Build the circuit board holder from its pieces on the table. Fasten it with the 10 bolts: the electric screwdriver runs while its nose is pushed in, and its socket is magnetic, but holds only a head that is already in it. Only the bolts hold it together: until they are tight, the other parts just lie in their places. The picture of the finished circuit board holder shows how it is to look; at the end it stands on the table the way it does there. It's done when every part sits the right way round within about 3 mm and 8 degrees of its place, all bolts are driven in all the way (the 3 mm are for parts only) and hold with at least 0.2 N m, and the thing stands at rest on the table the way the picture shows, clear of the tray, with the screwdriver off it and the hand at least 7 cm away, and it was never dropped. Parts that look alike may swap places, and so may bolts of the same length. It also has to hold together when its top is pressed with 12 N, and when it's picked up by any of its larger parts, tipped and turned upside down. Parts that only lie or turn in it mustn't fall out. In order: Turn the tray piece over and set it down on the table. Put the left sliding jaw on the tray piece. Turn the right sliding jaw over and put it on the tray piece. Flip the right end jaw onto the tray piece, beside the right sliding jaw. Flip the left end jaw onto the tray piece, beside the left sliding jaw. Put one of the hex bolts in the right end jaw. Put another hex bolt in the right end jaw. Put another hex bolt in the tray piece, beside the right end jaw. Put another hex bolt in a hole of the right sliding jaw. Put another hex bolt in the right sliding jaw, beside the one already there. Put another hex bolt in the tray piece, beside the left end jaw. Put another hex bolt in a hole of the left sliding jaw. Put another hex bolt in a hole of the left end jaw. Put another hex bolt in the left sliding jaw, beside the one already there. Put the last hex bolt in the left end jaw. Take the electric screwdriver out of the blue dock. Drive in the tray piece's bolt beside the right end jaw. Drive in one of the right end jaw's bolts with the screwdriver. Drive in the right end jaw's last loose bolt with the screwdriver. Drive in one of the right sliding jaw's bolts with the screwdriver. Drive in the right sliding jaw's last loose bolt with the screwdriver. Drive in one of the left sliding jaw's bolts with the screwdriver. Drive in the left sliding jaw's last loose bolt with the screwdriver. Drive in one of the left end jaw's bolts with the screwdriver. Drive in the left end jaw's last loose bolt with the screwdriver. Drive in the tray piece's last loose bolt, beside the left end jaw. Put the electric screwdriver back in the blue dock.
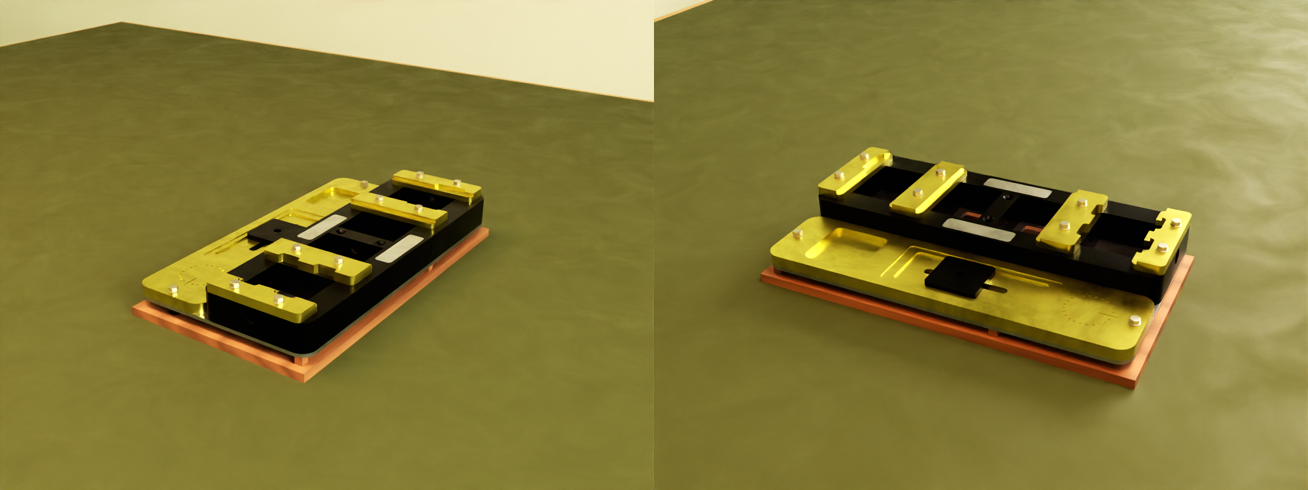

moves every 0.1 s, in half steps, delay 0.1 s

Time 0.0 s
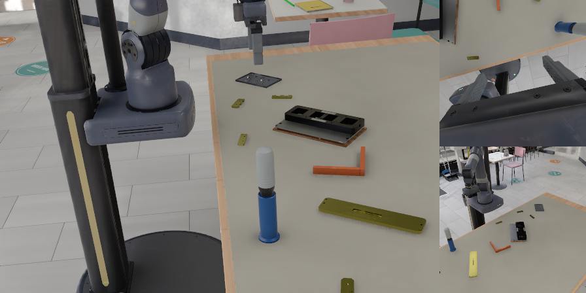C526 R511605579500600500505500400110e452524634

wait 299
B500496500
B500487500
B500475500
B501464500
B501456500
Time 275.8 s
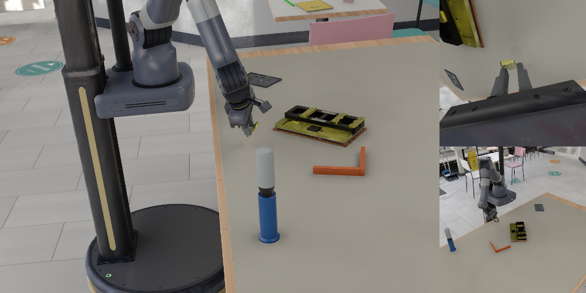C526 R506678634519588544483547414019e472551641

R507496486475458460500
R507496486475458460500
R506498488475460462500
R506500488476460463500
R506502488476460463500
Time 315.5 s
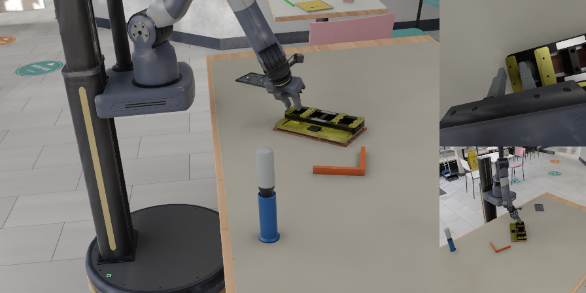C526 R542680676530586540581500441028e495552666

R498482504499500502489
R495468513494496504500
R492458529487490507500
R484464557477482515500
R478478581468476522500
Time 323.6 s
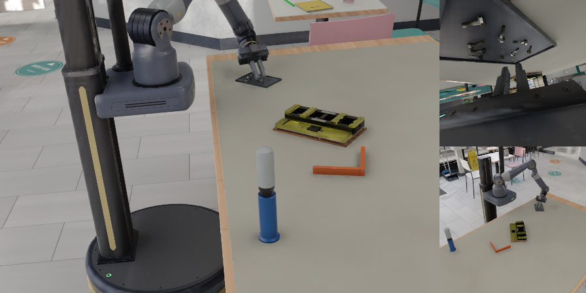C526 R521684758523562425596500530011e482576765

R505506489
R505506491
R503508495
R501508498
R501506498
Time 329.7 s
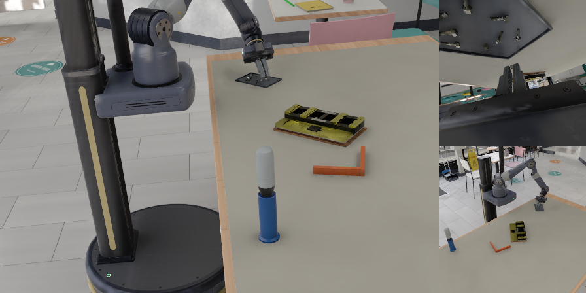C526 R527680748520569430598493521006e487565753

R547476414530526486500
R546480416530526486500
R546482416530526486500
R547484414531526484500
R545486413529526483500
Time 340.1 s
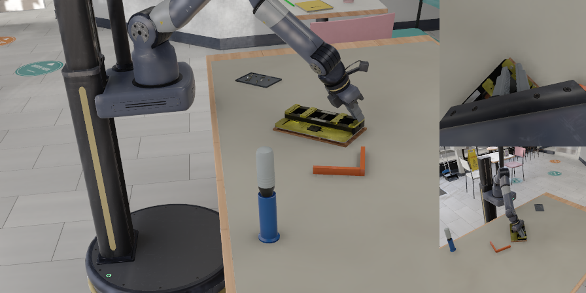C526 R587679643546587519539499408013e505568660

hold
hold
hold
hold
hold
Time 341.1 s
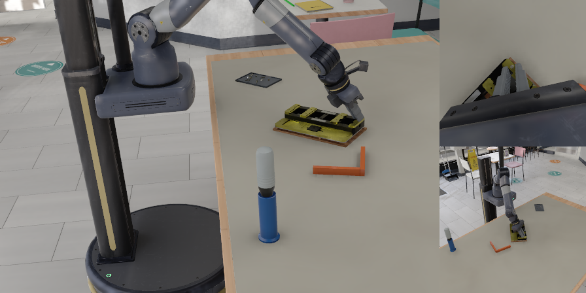C526 R586678643546587519539499408013e505568660

hold
hold
hold
hold
hold
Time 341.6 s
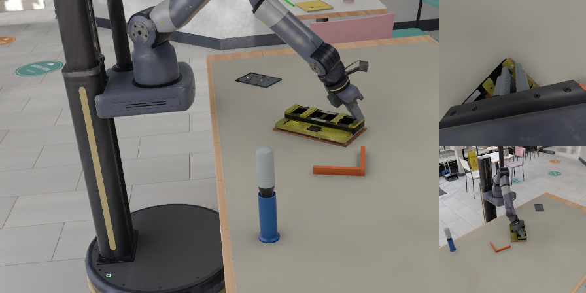C526 R586678643546587519539499408013e505568660

hold
hold
hold
hold
hold
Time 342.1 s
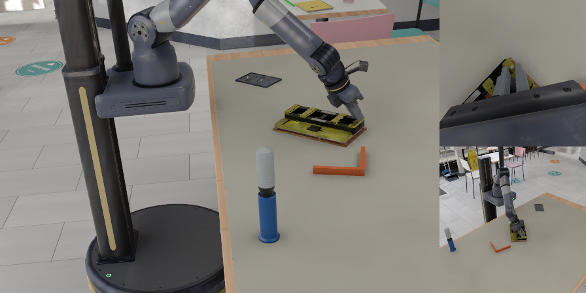C526 R586678643546587519539499408013e505568660

hold
hold
hold
hold
hold
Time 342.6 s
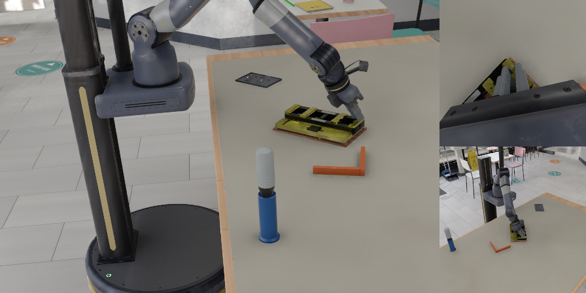C526 R586678643546587519539499408013e505568660

hold
hold
hold
hold
hold
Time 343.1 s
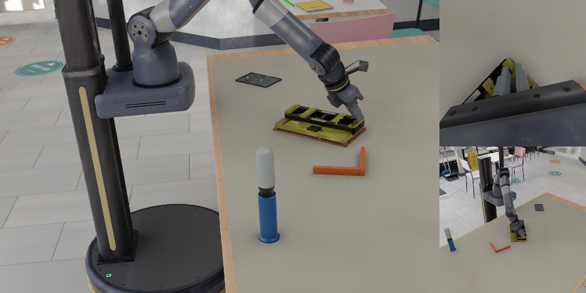C526 R586678643546587519539499408013e505568660

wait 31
R499494502
R497484501
R493474510501500503504
R485466528500502509500
R475466552496504516500
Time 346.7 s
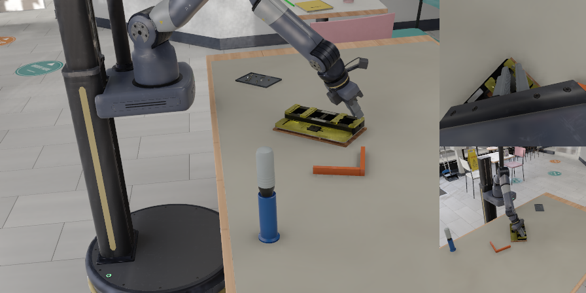C526 R586675645545587519538500408017e504564662

R462474577494506524500
R455482592496508529500
R453488595496508529500
R453492595495508531500
R453496595495508531500
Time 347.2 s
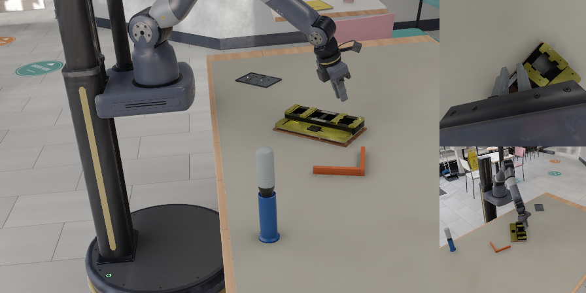C526 R575669667524596513532504405017e502554678

R452498597495508531500
R453500595496508529500
R453500595496508529500
R453502595496508529500
R456504594498508530500
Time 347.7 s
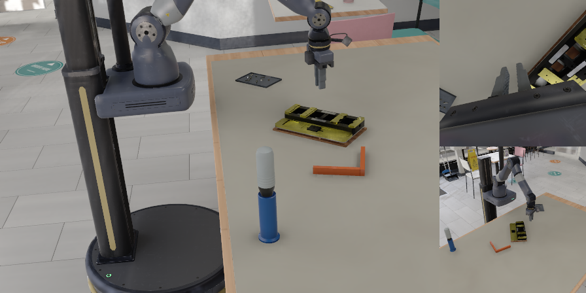C526 R562669694497600506522507403017e503553694

R456504594498508530500
R456504594496508529500
R452504597495508531500
R452504597497508532500
R454506593498508530500
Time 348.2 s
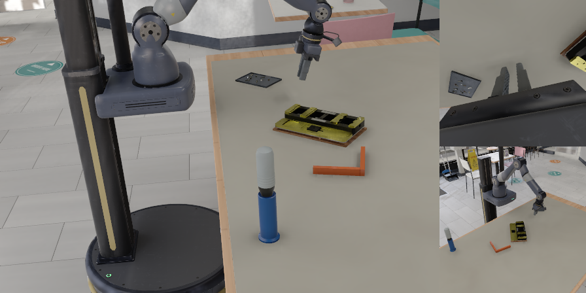C526 R550671720468595503512507401017e507559709

R454508593496508529500
R453508595496508529500
R453510595496508529500
R455512592496508529500
R455512592498508530500
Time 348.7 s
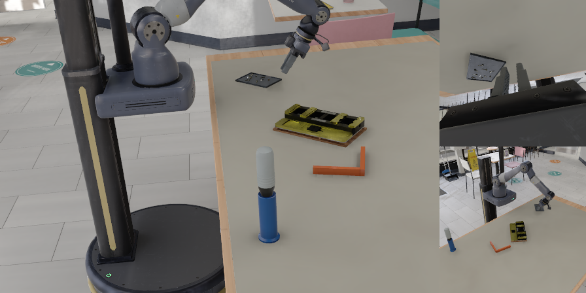C526 R537674747444582502503504400017e510571725

R455514592499508529500
R455518587497508528500
R460522578496506525500
R469524560499506520500
R480524539501504512500
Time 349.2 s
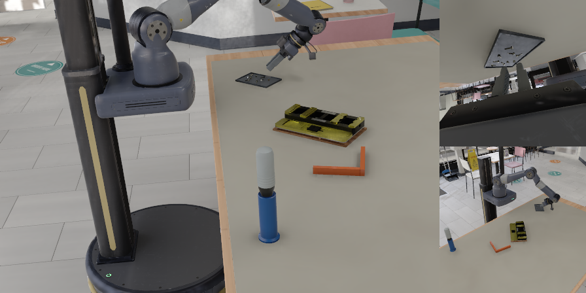C526 R526679770425566503496500400017e512589738

R491522518502502505500
R495518506501502503500
R498510499
hold
hold
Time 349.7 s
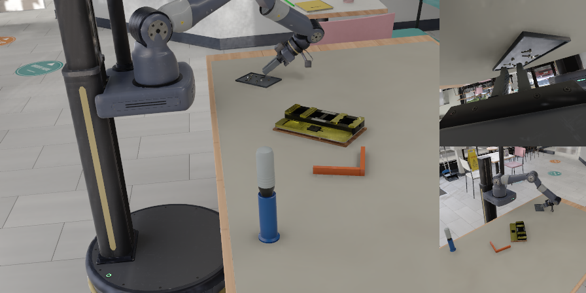C526 R524684774422562505494500400017e512594739

hold
hold
hold
R498498499
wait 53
R499498497500500500494
R496502495
R492506494
R489506495
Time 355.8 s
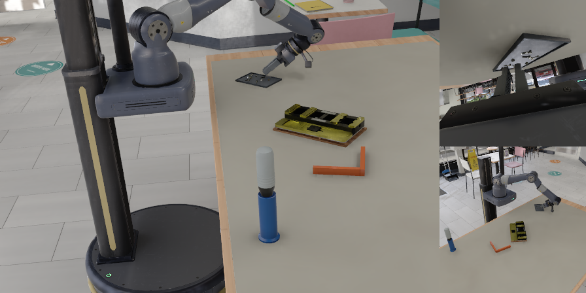C526 R524685774422562505494500400011e512594739

R489504495
R494504495
R497506496
R499506497
R498504499
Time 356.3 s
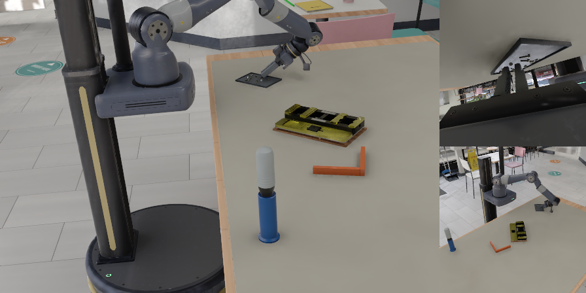C526 R522687773422562505494500400011e512594739

R498504499
hold
R499500497
R499500497500500500489
hold
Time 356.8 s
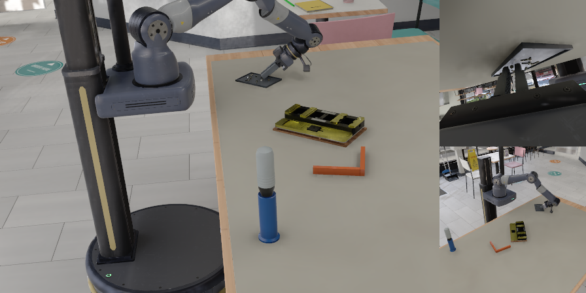C526 R522687773422562505494500400011e513595739

hold
hold
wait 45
R496498498
R496490498
R499480493499500497500
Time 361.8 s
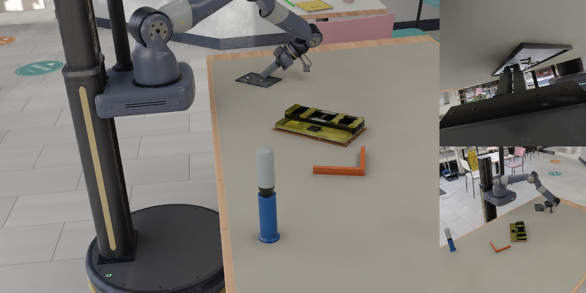C526 R522687773422562505494500400006e512594739

R508468475497502492500
R517462455495506488500
R529464431491510482500
R536470413488512476500
R538474405486512475500
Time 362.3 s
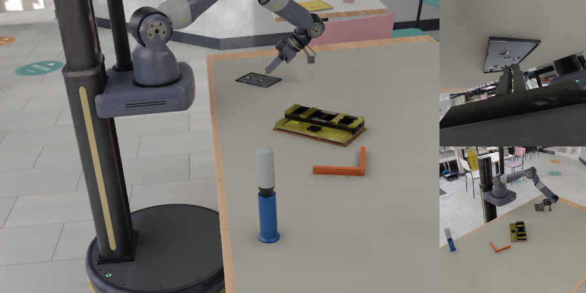C526 R529678759432573506486495401006e511578730

R540478406486512475500
R540482406487510473500
R541482404487510473500
R540484406487512473500
R540486406487512473500
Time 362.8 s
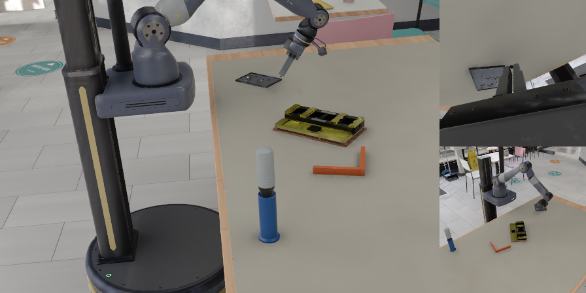C526 R540674733452588503473488404006e509564716

R541488404487512473500
R541490404487512473500
R539490403487514473500
R538490405486514475500
R540492406487512473500
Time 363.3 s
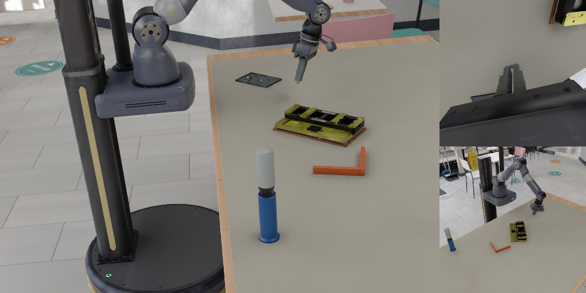C526 R552671707475597496458486410006e505556703

R540494406487512473500
R539492403487512473500
R538492405486512475500
R539494403485512472500
R539496403485512472500
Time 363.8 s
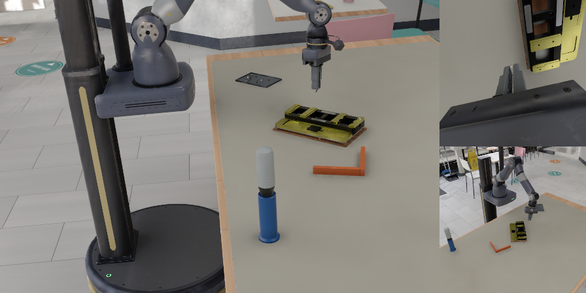C526 R563669680500599486444488418006e502552692

R538498405487512473500
R540498406487514473500
R541500404487514473500
R540502406487512473500
R540506410487512473500
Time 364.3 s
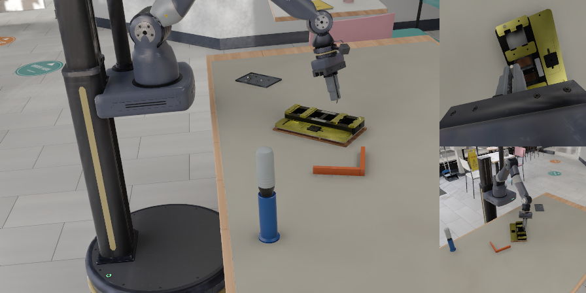C526 R575669654521594473433494426006e503554682

R536510417488512476500
R527512435489508481500
R518514455493506487500
R510516476495504493500
R503518490497502496500
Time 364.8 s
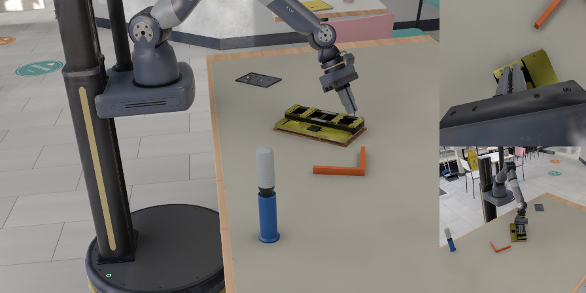C526 R581673638533587464427499432006e506560676

R499514497
R498510499
hold
hold
hold
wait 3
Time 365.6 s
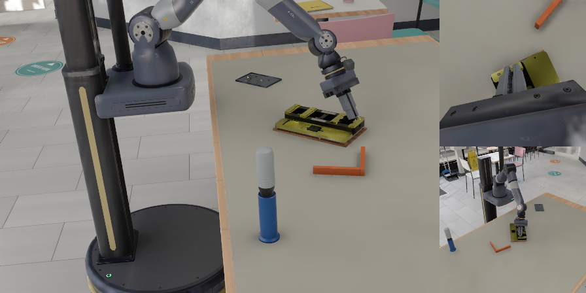C526 R582676638533587464427500432006e507562675

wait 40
R498500499
R497502501
R499504502
R499504502
hold
R498502499
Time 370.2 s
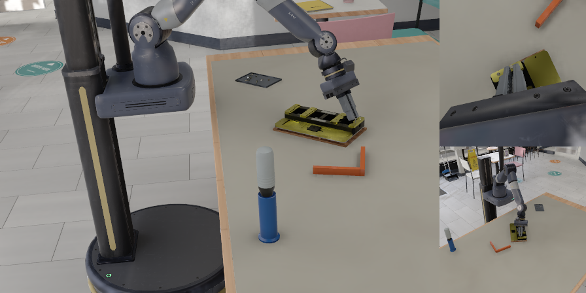C526 R582677638533587464427500432006e508563675

hold
R498500499
hold
R497500501
hold
R498502499
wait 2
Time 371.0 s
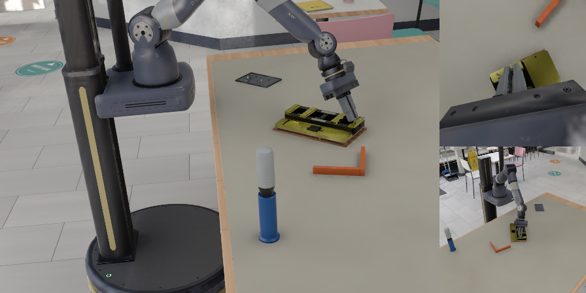C526 R582678638533587464427500432006e508563675

R497500501
hold
hold
R500500500
hold
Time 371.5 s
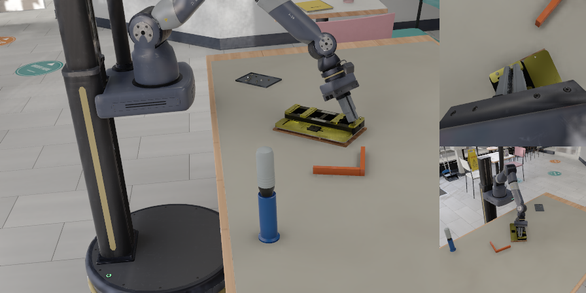C526 R582678638533587464427500432006e508564675

hold
hold
hold
hold
hold
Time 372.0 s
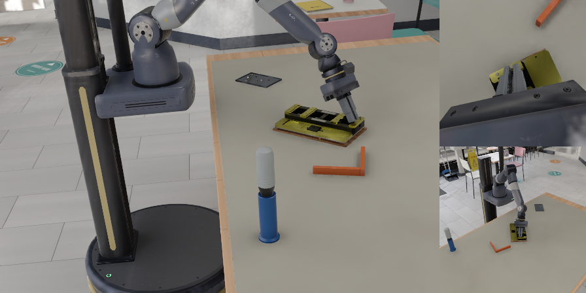C526 R582678638533587464427500432006e508564675

hold
hold
hold
hold
R497498501500500500514
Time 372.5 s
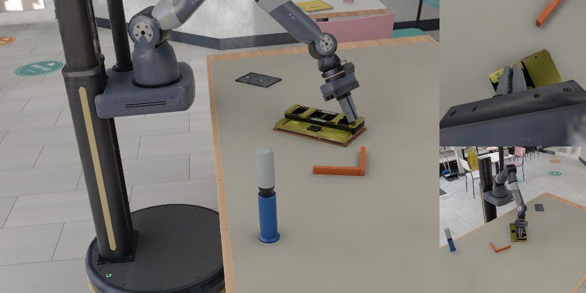C526 R582678638533587464427500432006e508564675

R497498501500500500507
R498498499
hold
hold
hold
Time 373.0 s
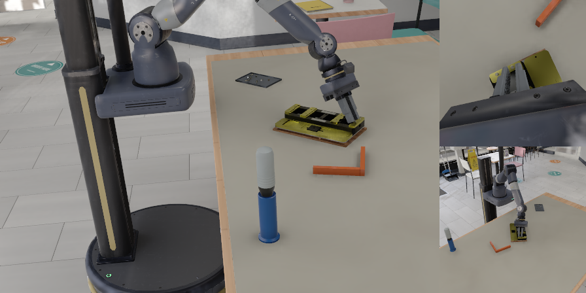C526 R582678638533587464427499432013e508564675

hold
hold
hold
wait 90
R497490501
R497480501499500497504
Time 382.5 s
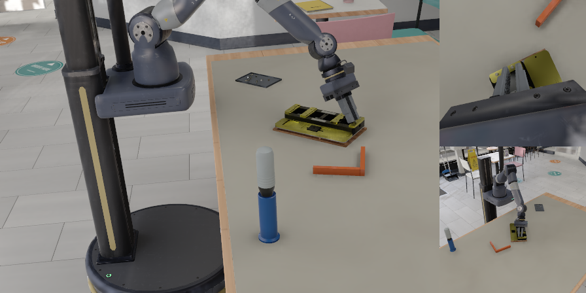C526 R582677638533587464427499432013e508563675

R494472512502502496500
R487466529508504497500
R476470555515506501500
R467478577522508505500
R462484591526510507500
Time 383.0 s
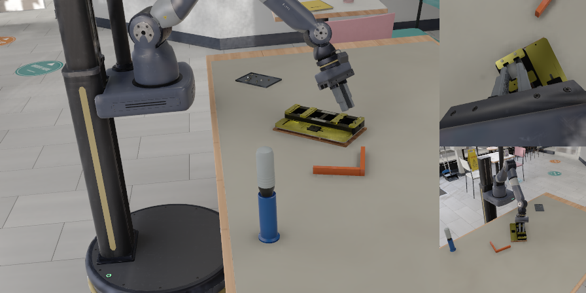C526 R577670650532590471424506436017e503555680

R460488594528512507500
R459494596529510508500
R459498596531510509500
R459500593531510509500
R459500593531510509500
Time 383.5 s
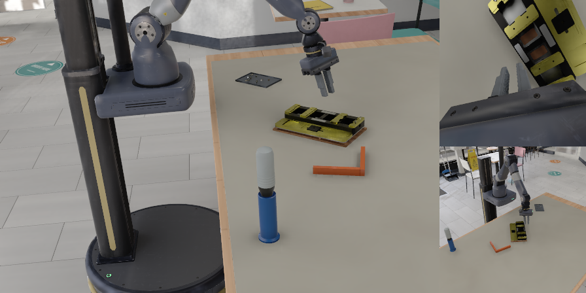C526 R566669675523597494417516447017e498548687

R458500595535510511500
R460502594535508511500
R459504596534508513500
R459506596534510513500
R459506593534510513500
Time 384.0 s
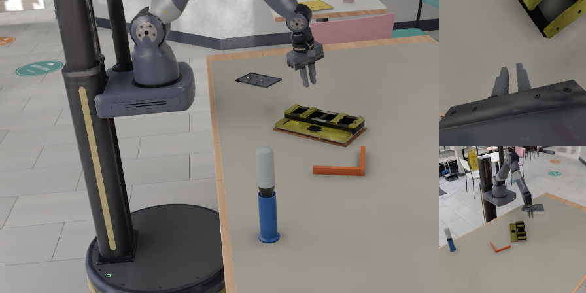C526 R555670701513597522410521461017e496546692

R460506594534508513500
R461506593534508513500
R459508593533510515500
R459508593533510515500
R460508594533510515500
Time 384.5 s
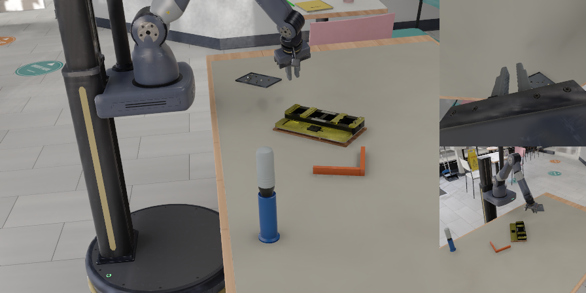C526 R544672727504587549405518475017e499548697

R461512593532510516500
R460514594532510516500
R460516592530508516500
R460516592528508516500
R464520583524508515500
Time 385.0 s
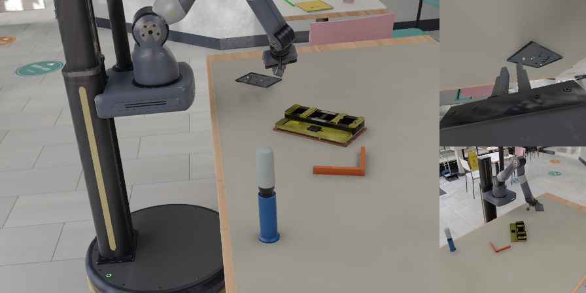C526 R534676752497571571401508487017e505556706

R471524570519508512500
R478526547512506511500
R486524527507502508500
R492522512504500505500
R496514503
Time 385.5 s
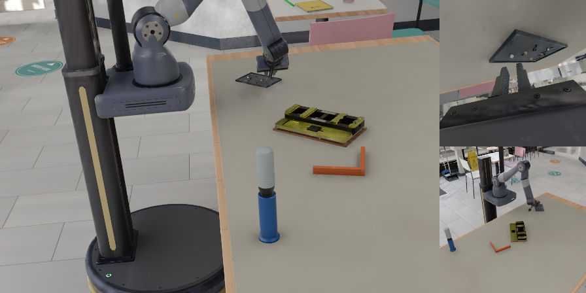C526 R528683764494563578400500492017e510565713

R498508499
hold
hold
R499498497
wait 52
R497500501500500500494
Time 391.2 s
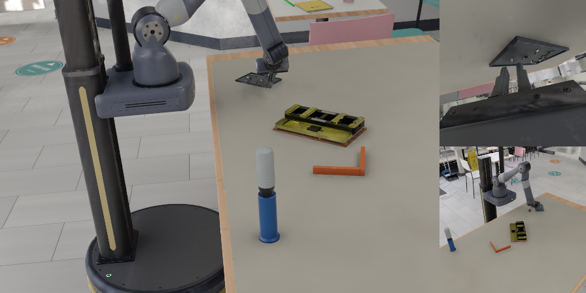C526 R528684764494562578400500492017e510566713

R497504505
R495506509
R494506508
R495506506
R496506503
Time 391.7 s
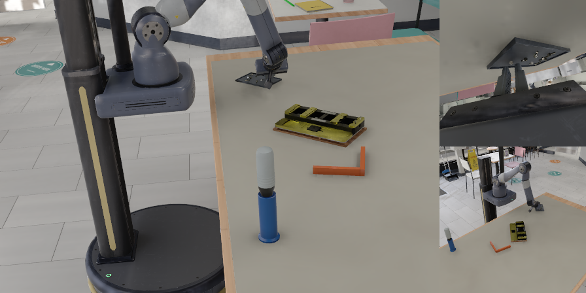C526 R528686766494562578400500492011e511567715

R498504499
R499504497
R499504497
R498504499
R498502499
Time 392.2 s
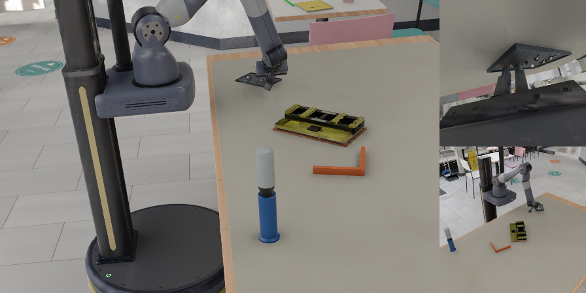C526 R528687766494562578400500492011e512568715

hold
R498500499500500500489
hold
hold
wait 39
R500496500
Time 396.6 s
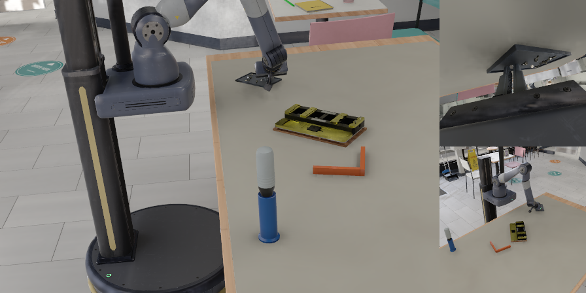C526 R527687766494562578400500492006e512569715

R500488500
R500474491499502497500
R506460476
R515452454498502499500
R523454429495502502500
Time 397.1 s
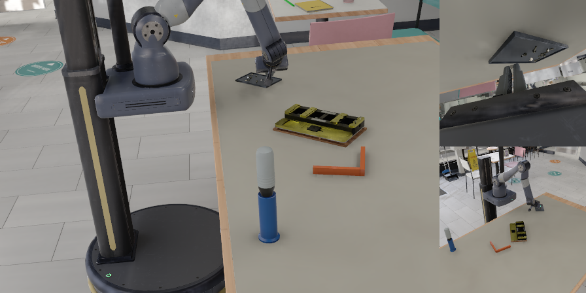C526 R529680761495563577400501493006e508561711

R528460411491502504500
R532466404488502505500
R530474403485502503500
R531478401482502504500
R531482401480502503500
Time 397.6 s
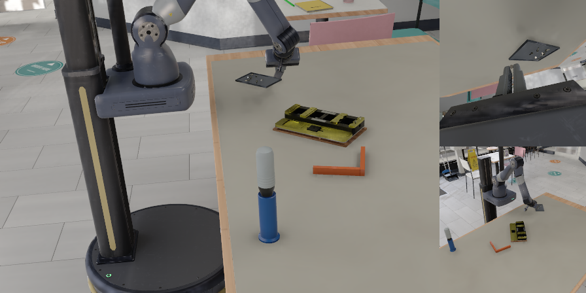C526 R538671735495572569400497496006e503553695

R532484402476502503500
R532486402474500502500
R532488402473500504500
R533492400470502505500
R532494402469502504500
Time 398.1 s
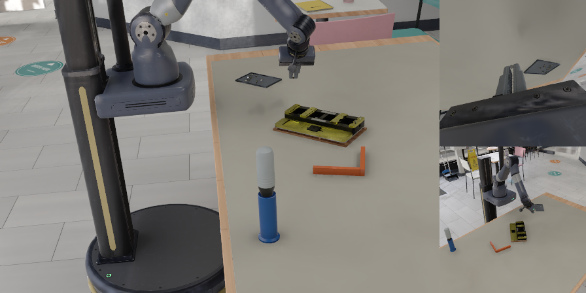C526 R547668708493586550400493499006e500550686

R534494403467502503500
R535496401464504504500
R533498400464506504500
R534500398462506503500
R533502400461506505500
